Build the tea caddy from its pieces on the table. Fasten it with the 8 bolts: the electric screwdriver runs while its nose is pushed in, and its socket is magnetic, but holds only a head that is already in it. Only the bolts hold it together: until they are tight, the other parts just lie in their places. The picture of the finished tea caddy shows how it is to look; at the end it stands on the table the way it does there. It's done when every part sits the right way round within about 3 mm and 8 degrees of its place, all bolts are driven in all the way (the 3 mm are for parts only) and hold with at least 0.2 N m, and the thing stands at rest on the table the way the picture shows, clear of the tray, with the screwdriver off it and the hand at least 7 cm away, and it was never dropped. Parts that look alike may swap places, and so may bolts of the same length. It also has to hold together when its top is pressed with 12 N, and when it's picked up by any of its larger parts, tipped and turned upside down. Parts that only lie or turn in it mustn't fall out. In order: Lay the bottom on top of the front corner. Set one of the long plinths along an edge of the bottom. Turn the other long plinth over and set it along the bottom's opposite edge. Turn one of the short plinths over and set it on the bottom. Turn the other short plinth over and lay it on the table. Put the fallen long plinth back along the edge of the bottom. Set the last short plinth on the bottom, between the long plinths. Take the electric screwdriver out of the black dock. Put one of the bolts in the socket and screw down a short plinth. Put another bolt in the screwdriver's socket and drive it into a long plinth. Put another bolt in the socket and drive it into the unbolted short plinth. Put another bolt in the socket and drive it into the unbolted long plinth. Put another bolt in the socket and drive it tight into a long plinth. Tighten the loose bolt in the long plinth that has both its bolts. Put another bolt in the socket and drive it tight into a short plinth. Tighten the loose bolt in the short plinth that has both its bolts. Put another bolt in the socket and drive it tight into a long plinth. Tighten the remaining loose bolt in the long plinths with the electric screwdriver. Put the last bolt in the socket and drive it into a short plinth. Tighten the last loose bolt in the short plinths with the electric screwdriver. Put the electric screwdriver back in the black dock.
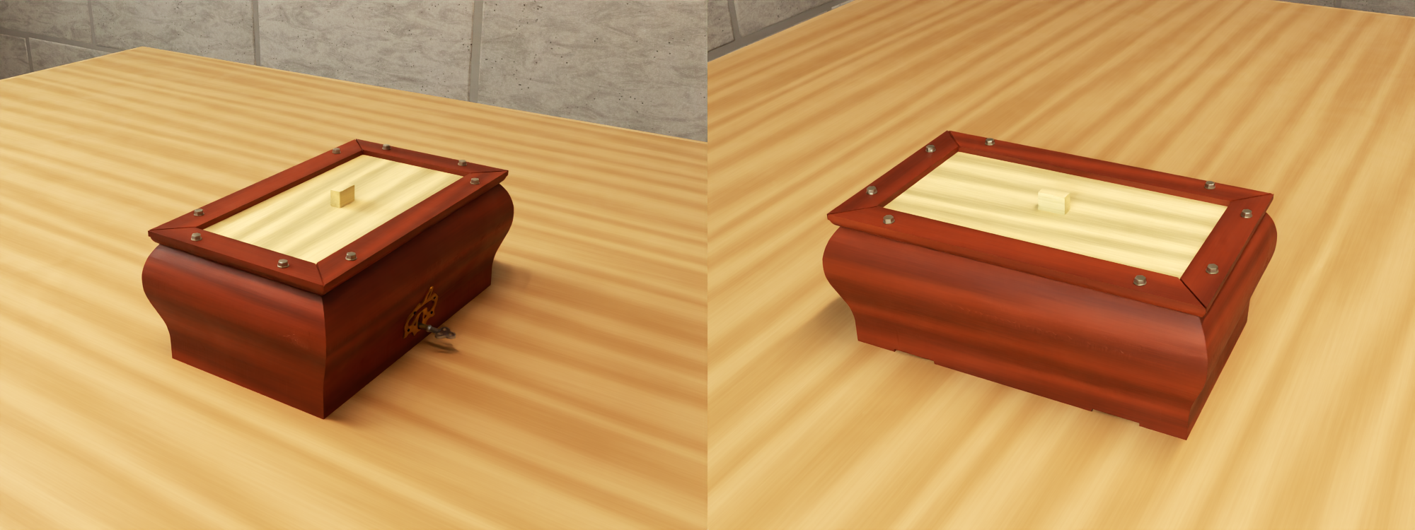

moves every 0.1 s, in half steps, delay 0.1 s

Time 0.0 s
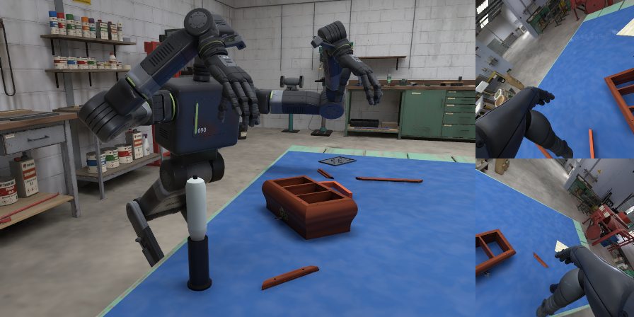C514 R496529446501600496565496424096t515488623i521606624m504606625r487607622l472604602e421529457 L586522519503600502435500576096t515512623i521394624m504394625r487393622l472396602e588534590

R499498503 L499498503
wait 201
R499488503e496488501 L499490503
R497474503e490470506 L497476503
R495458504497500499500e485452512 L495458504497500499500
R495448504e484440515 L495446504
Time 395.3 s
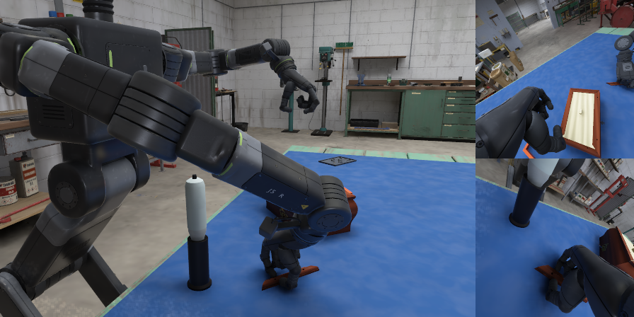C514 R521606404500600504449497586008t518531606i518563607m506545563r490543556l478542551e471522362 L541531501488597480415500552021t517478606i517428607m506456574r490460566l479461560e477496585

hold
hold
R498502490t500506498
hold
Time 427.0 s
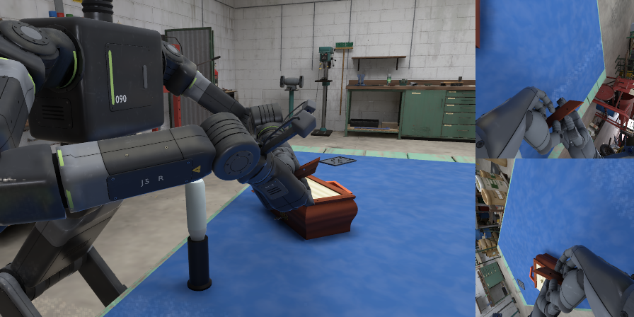C514 R525549405535504594543588480008t517531606i518563607m506545563r490543556l478542551e426533334 L524551405478503403452413509008t518469606i518437608m507455564r489458557l478459551e509546527

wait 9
Lt500497499
Lt500499499i500502499
Lt500501500i500499500
hold
Lt500502500i500498500
Lt500503500i500497500
Lt499504500i499495500m500500502r500501501l500501501
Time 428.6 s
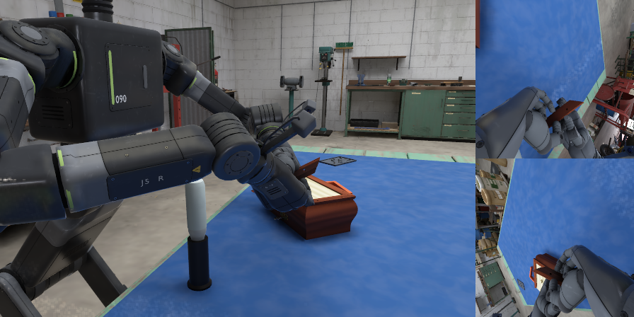C514 R525549405535504594543588480008t517531606i518563607m506545563r490543556l478542551e426533334 L524551405478503403452413509011t518472606i518435608m507455564r489458557l478459551e509546527

Lt499504500i499495500m500501505r500501504l500501504
Lm500501507l500501503
Lm500501507l501501506
Lr501502504
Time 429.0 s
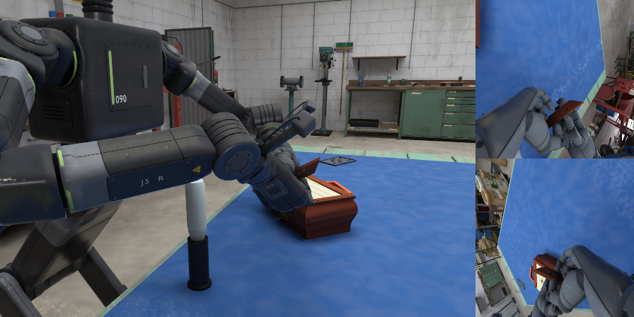C514 R525549405535504594543588480008t517531606i518563607m506545563r490543556l478542551e426533334 L524551405478503403452413509017t517475606i517430608m507456571r490459561l478460556e509546527

L498498501m500500503
L499498496r500501503
L498498494r500500502l500500501
hold
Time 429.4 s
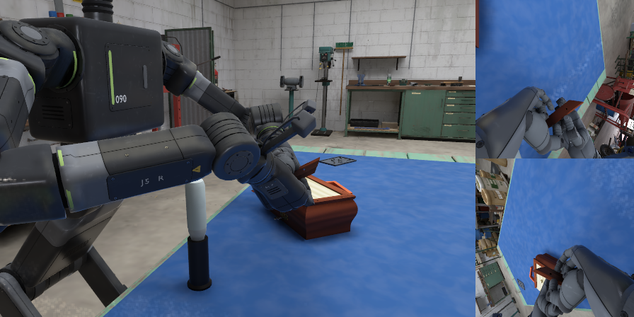C514 R525549405535504594543588480008t517531606i518563607m506545563r490543556l478542551e426533334 L524551404478503403452413509017t517476606i517430608m507456574r490461565l479461559e509546526

Lr500499501
Lt500499500i500502500r500499501
Lt501495500i501505500
Li501505500
Li501505500
